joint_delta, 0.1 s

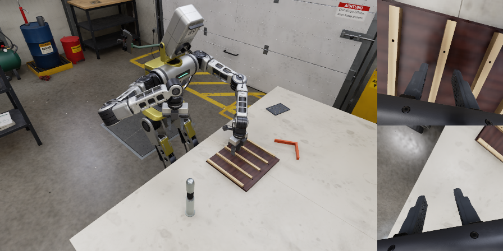R joints 103 72 -76 123 -71 110 -76, 328 -291 308, 0 0 -100, 76 65 0, 44. L joints 79 5 -101 61 -93 75 -129, 504 6 40, -1 0 -100, 11 99 0, 39. Torso joints 392. Base. Camera 929 -897 1011, -51 59 -63, 76 65 0

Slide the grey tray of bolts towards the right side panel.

R500499500500500500500500 L537545514563515530526540
